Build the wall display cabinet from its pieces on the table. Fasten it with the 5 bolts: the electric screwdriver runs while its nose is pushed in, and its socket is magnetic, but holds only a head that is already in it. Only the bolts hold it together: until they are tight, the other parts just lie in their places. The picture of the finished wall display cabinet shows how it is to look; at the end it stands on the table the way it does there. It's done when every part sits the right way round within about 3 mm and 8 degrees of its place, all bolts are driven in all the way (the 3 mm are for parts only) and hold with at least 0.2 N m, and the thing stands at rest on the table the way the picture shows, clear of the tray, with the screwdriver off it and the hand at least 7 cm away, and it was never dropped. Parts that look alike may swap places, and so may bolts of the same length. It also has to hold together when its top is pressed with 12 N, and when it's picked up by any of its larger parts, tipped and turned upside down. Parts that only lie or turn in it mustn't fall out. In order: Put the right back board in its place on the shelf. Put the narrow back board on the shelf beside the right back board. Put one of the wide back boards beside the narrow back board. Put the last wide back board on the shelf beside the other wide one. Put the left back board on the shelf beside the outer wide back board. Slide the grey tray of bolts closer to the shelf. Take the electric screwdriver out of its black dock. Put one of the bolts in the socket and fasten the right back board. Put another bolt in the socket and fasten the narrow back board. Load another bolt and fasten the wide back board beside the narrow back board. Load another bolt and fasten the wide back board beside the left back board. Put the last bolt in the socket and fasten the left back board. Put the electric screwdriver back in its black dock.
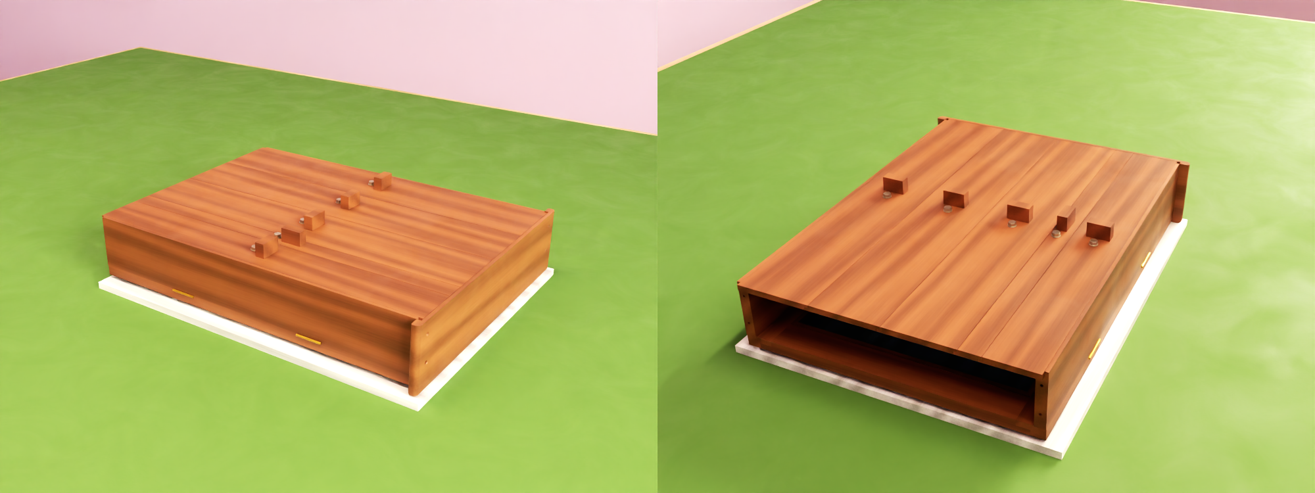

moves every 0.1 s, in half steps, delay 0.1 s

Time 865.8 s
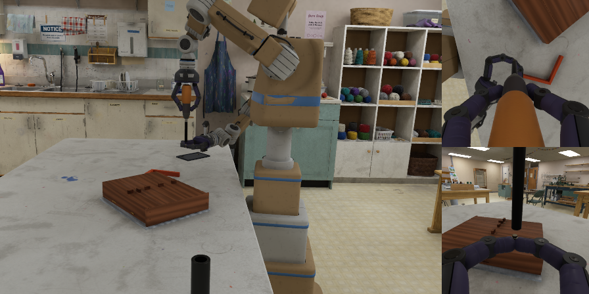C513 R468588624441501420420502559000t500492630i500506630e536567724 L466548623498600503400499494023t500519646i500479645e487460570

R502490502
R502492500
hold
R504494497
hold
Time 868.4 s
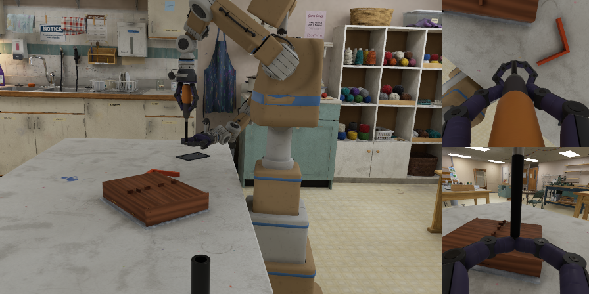C513 R468586624441501420420502559000t500492630i500506630e535566725 L467548624500600503421498562023t500519645i500479645e489458572

L500496500502582500500
L500494502500582500500e515486518
L502494502500580500500
L504494501500582502500
L504496501500582502500
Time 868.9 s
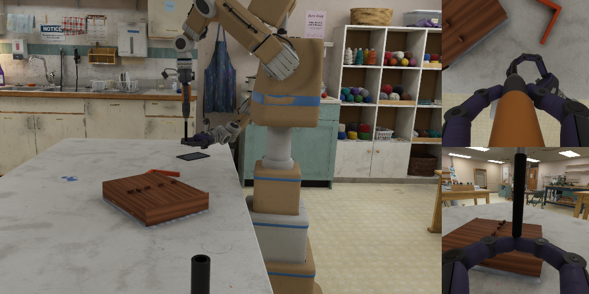C513 R468586624441501420420502559000t500492630i500506630e535566725 L468547624503600502491498600023t500519646i500480645e492455576

L502496500500574500500
L502496498502526500500
L501496496502462500500
L503496495500424500500
L503498495500414500500
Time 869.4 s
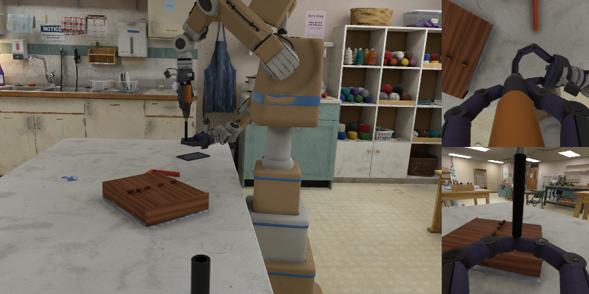C513 R468586625441501420420502559000t500492630i500506630e535566725 L468547624503600502525497597023t500519646i500480645e493454577

L504498497500442500500
L502498500500476500500
L502498500
hold
hold
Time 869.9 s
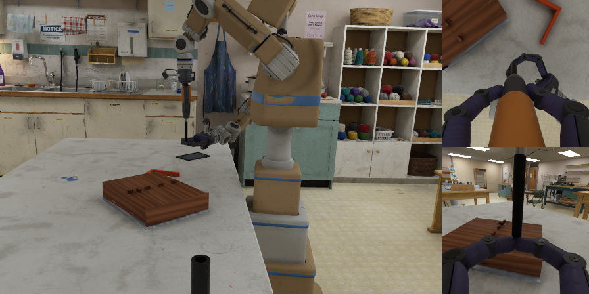C513 R468586625441501420420502559000t500492630i500506630e536566725 L468548624502600503483498599023t500519645i500480645e491456574

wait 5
Rt500504497i500494497
Rt500503498i500495498
Ri500496498
hold
Ri500497498
Rt500502498
R502500498i500497499
R502504498
R502508500t500502499i500498499
R502512502
R502514500
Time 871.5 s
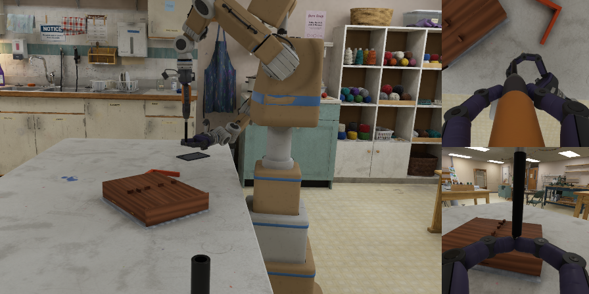C513 R468586624441501420420502559000t500492630i500505630e536566725 L468548624503600503483498599023t500519646i500480645e491456574

R502514500
R504512497
hold
R502500500
hold
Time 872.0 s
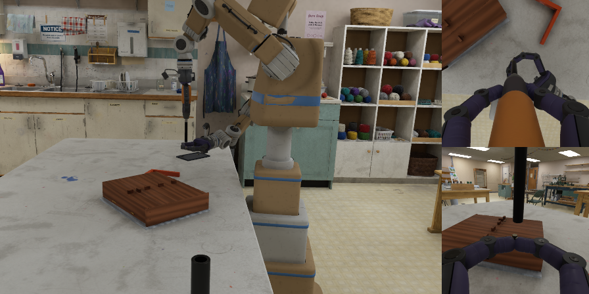C513 R468590624441501420420502559000t500492630i500506630e536567723 L468548624503600503483498599023t500519646i500480645e491456574

R502498500
hold
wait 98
L508496501498500500500
L514496498
L516496498498500502500
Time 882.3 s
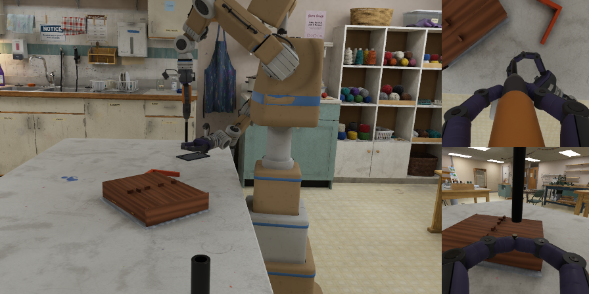C513 R468591624441501420420502559000t500492630i500506630e536567723 L468548624502600502483498599023t500519646i500480645e491456575

L510496498
hold
hold
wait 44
Ri500496498
R502494500t500505497i500493496
